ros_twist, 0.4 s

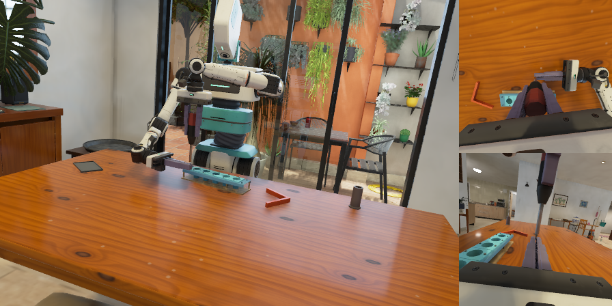R 520 41 105, 8 100 0, 100 -8 1, 3. L 521 48 247, -1 0 -100, 3 -100 0, 34. Base. Camera 1725 634 500, -92 -32 -23, -35 93 10

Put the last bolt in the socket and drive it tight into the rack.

right_twist: {linear: {x: 0.000, y: 0.000, z: 0.000}, angular: {x: 0.00, y: 0.00, z: 0.00}}
right_gripper: {position: 0.005}
left_twist: {linear: {x: 0.000, y: -0.001, z: -0.020}, angular: {x: 0.00, y: 0.00, z: 0.00}}
left_gripper: {position: 0.000}
cmd_vel: {linear: {x: 0.000, y: 0.000}, angular: {z: 0.000}}
